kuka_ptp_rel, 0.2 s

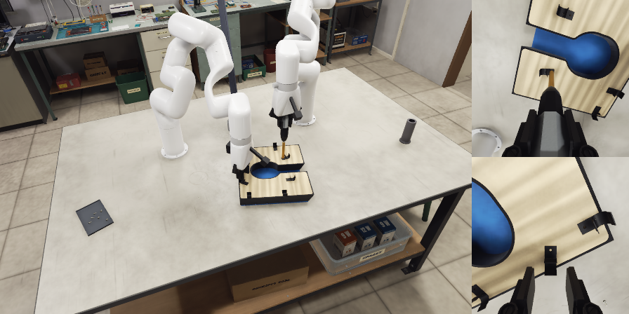R joints -63 -34 92 136 44 52 -44, 415 -116 101, 0 0 -100, 68 -74 0, 34. L joints 23 -19 16 136 6 64 36, 340 88 225, -1 1 -100, 1 -100 -1, 29. Camera 1276 -384 923, -74 21 -64, 32 95 -6

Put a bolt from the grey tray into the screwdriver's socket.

R: PTP_REL {A1 -0.05, A2 0.01, A3 0.05, A4 -0.01, A5 0.01, A6 0.00, A7 -0.02}
L: GRIP(0.0)
